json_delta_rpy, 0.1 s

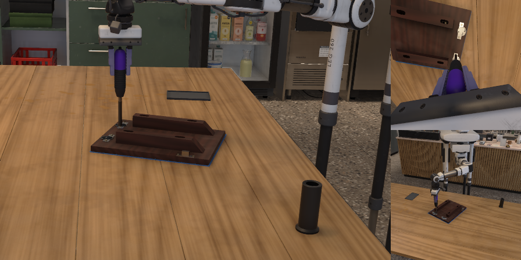R 763 -308 181, -1 0 -100, 94 -34 -1, 32. Base. Camera 1516 1267 591, -51 -80 -31, -85 52 5

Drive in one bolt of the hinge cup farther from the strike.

{"arm": {"position": {"x": -0.3, "y": 0.2, "z": 0.1}, "rotation": {"roll": 0.3, "pitch": 0.1, "yaw": 4.8}, "grip": 0.00}}
